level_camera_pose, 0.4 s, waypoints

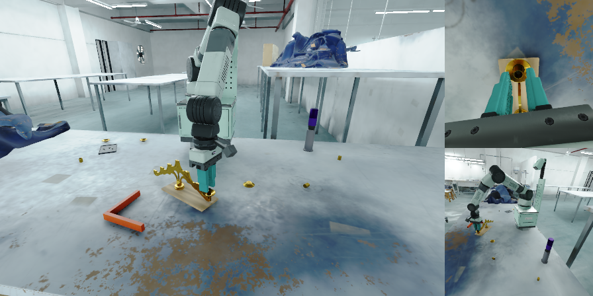R -45 332 551, 0 100 0, -50 0 -86, 24. Camera 401, 0 36 93, 100 0 0
R489583388500600500450500414024

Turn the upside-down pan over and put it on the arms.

R492576391509600497459501409050
